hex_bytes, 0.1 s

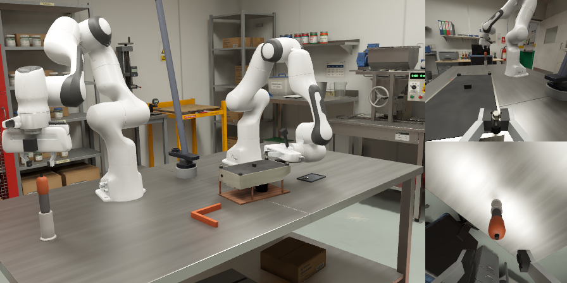R -534 290 1235, 0 100 0, 100 0 -7, 55. L 227 399 1743, -90 -11 -42, -42 -1 91, 11. Camera 1297, -1 19 98, 100 3 0

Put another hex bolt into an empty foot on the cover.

8008008008008008004F57E78017FF800800800FEB
